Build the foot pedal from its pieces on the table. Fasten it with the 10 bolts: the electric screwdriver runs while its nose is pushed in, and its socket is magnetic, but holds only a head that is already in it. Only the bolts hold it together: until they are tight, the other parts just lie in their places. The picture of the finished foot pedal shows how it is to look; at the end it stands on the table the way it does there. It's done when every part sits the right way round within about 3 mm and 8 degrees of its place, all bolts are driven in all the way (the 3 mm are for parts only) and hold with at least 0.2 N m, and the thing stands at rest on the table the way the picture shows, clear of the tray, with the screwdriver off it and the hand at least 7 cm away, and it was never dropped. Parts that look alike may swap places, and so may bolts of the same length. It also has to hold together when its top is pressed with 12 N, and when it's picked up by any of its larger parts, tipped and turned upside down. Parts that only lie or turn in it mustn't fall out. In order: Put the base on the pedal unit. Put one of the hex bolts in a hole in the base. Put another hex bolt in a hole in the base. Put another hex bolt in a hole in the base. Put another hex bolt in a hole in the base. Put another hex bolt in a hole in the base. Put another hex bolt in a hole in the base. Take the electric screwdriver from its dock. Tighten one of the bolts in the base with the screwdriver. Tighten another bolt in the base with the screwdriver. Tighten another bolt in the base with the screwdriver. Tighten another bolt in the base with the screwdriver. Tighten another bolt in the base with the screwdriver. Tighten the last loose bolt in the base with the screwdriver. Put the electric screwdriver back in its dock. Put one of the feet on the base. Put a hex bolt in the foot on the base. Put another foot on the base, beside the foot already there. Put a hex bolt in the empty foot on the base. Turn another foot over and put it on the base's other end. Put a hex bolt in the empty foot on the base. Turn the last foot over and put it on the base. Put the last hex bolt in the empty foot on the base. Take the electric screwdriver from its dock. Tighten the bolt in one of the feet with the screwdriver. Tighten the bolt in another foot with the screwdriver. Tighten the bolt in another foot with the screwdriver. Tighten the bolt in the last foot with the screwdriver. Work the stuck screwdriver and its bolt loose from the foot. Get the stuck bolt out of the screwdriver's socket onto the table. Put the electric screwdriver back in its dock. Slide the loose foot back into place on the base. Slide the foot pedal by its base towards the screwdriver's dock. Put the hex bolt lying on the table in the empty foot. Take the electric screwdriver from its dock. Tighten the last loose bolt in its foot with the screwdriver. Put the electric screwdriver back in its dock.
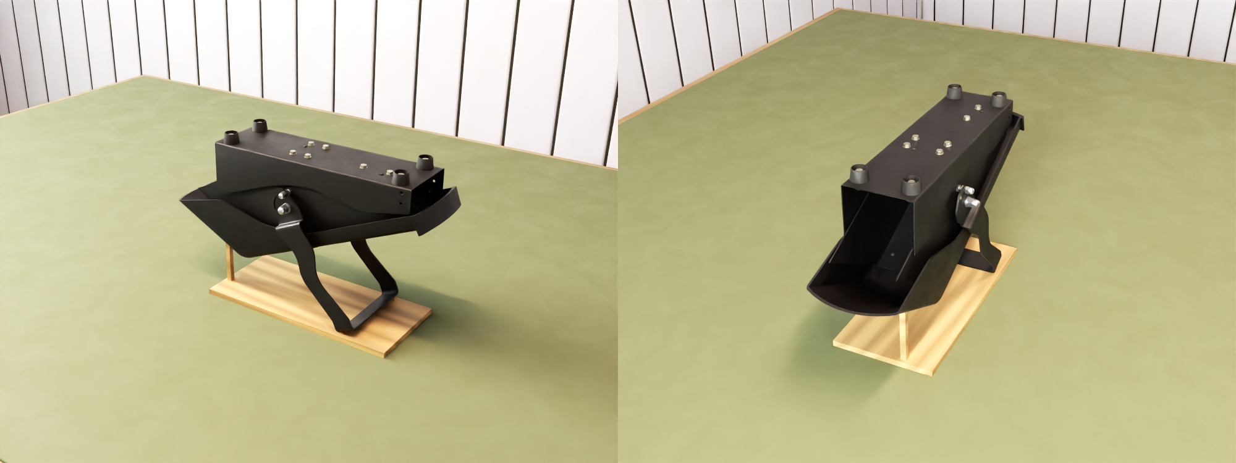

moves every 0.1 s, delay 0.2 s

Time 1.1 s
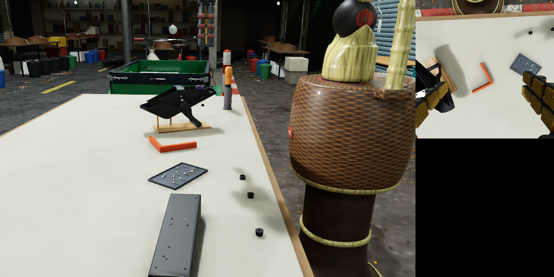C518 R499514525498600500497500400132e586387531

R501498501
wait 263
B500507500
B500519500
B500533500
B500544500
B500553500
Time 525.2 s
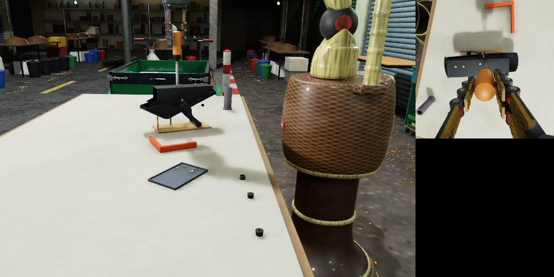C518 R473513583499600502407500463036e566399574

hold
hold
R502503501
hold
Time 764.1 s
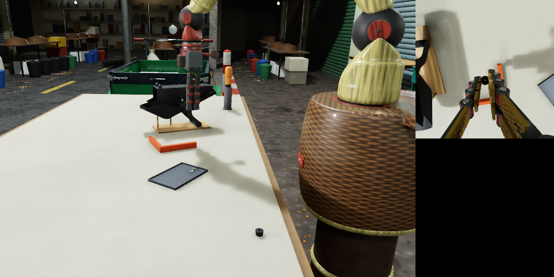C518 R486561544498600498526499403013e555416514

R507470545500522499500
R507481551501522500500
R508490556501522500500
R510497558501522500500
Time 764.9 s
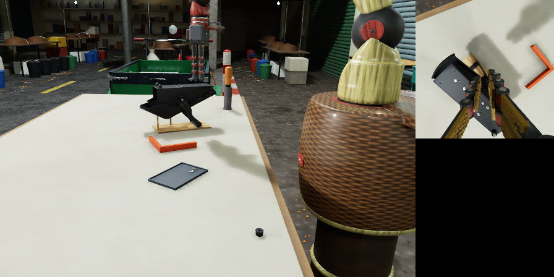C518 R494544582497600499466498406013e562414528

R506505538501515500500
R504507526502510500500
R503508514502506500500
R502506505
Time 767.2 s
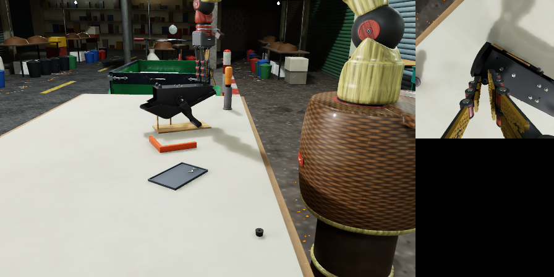C518 R498550605498600501439500421013e560423542

R501498499
hold
hold
R501498499
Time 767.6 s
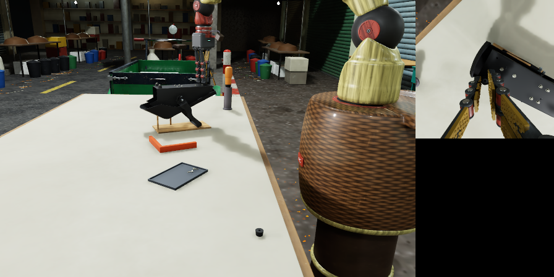C518 R498551605498600501439500421013e559423542

hold
hold
hold
hold
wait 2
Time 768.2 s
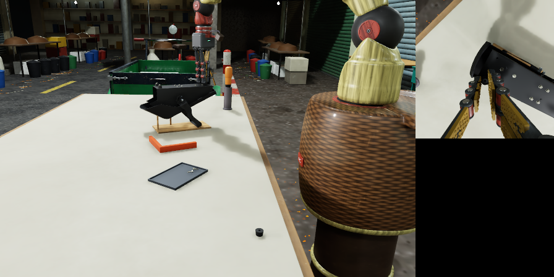C518 R498551605498600501439500421013e559423542

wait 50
R501498499500500500514
R501498498500500500508
hold
hold
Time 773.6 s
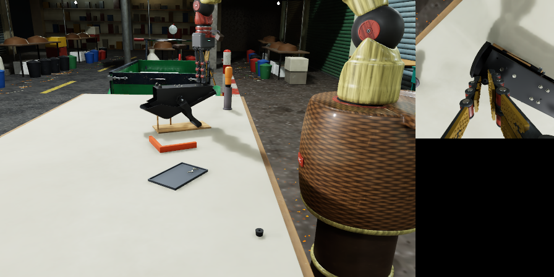C518 R498551605498600501439500421013e559423542

hold
hold
hold
R501495499
R501491499
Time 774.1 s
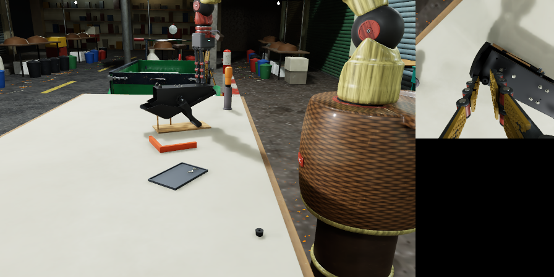C518 R498551605498600501439500421021e559423542

R500487497
R500486493500499500500
R499485485500498500500
R498485475500496500491
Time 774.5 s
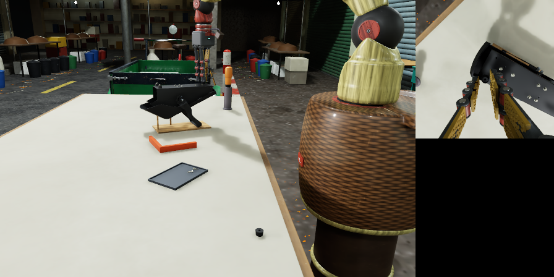C518 R498549605498600501439500421021e560422541

R496488459500494500500
R495492446500492500500
R494496437500491500500
R493497435499490500500
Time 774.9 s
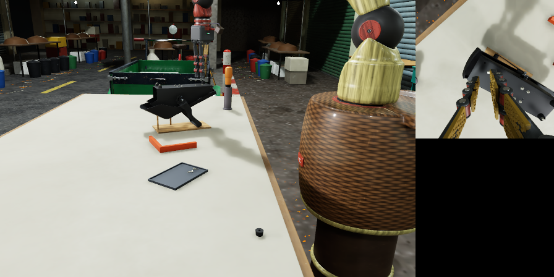C518 R496544596498600501443500418021e562417535

R493499435499490500500
R493499436499490500500
R494499436499490500500
R494498435499490500500
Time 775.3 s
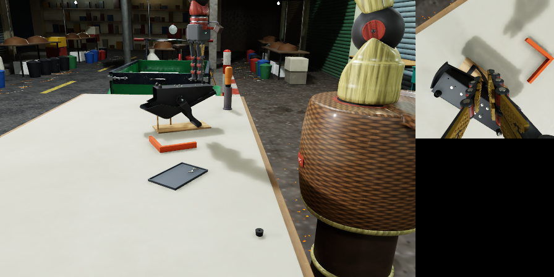C518 R493543571498600501455500411012e563412522

R493498435499491500500
R492499436499491500500
R493501437499490500500
R494505438499490501500
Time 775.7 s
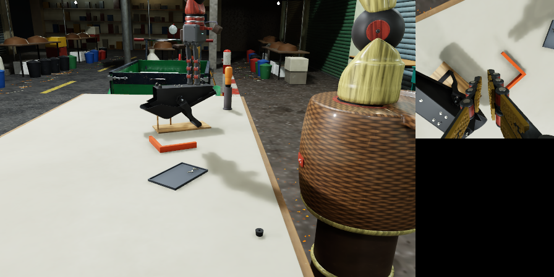C518 R489543546498600501467500406012e564408510

R495514440498490500500
R495524443498490500500
R494532447498490500500
R494536450499490501500
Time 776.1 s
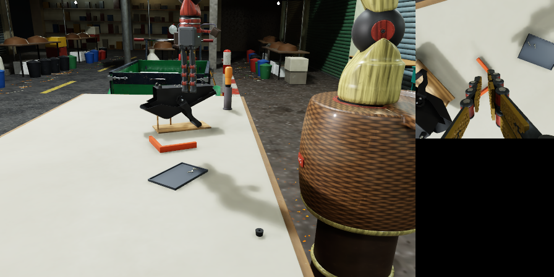C518 R486546521498600501480500402012e563407501

R495538452499490501500
R497538453499490501500
R498539453499490500500
R497538455499491500500
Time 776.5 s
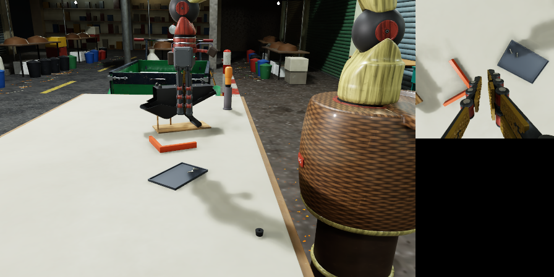C518 R483560500498600500494500400012e555413493

R498538459499492501500
R498535465499493501500
R499527474499494501500
R499518484
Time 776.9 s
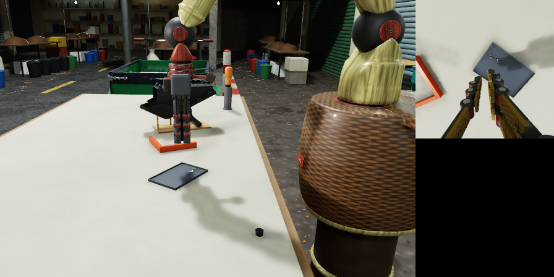C518 R482576482498600500506500400012e545422484

R499508493498498501500
hold
hold
R501499501
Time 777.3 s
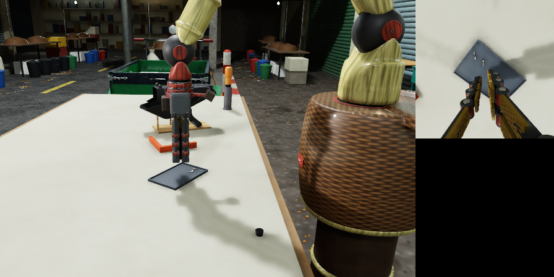C518 R481585474498600499512500401012e540428480

hold
hold
hold
hold
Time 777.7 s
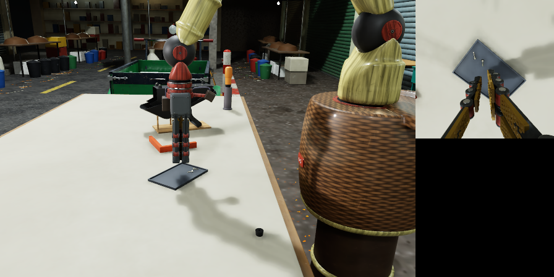C518 R481585474498600498513499401012e540428480

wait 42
R503500502
R509507503
R516514504
R517515504
R513511503
